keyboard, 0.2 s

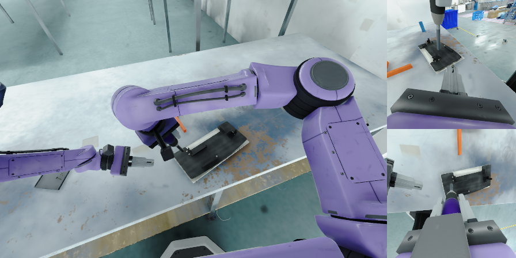R -71 428 298, 20 94 29, 75 -34 57, 37. L -156 559 285, 95 31 8, -2 30 -96, 2. Base. Camera 638, 0 78 62, 100 0 0

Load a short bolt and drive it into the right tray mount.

R> a10 r25 s1 k8 j6 x36 L> d22 r2 s1 k8 q4 l5 z3
